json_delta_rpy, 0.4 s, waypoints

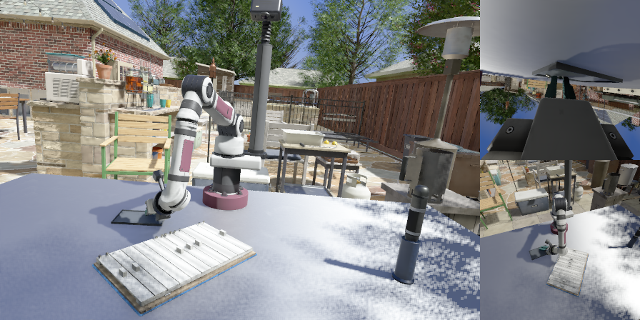R 186 -221 16, -72 -48 -50, 56 -83 -1, 11. Camera 1064 57 396, -98 -1 -21, -3 100 7

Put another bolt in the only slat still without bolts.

{"arm": {"position": {"x": 0.1, "y": 0.1, "z": -1.0}, "rotation": {"roll": -0.4, "pitch": -0.4, "yaw": -0.5}, "grip": 0.00}}
